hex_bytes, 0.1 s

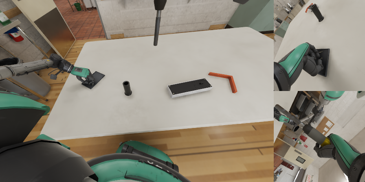R 11 -25 317, -58 8 81, -81 7 -59, 0, tips 35 61 104, 20 35 71, 6 35 71, -9 30 66, -21 29 64. L -364 485 421, 4 100 0, -100 4 -7, 1, tips 17 -35 106, 18 -59 108, 7 -43 74, -10 -40 66, -21 -39 60. Base. Head 20 46. Camera 488, -5 82 57, 100 6 0

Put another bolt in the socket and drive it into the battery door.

800800800800800800FFF8008008007FA7FF80C800800800800800800800800800800800800800800800FD0800800800800800800800800800800800800800800800800800800800800
